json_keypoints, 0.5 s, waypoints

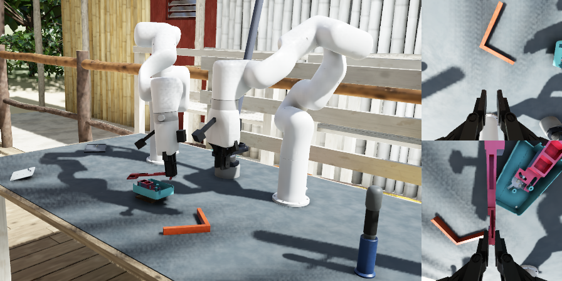R 400 91 131, -2 14 -99, -86 -50 -5, 9. L 369 271 190, 0 0 -100, -13 -99 0, 17. Camera 1287 1016 518, -74 -64 -22, -66 75 4
{"right": {"points": [402.6, 73.8, 249.5, 413.1, 97.9, 131.5, 387.8, 83.2, 129.9]}, "left": {"points": [369.5, 271.5, 310.0, 366.8, 252.9, 190.1, 371.7, 289.6, 190.0]}}

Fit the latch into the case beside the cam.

{"right": {"points": [415.7, 89.2, 225.2, 426.5, 91.0, 105.3, 406.5, 89.5, 105.1]}, "left": {"points": [369.7, 271.5, 309.9, 366.7, 252.9, 190.0, 371.8, 289.6, 189.9]}}
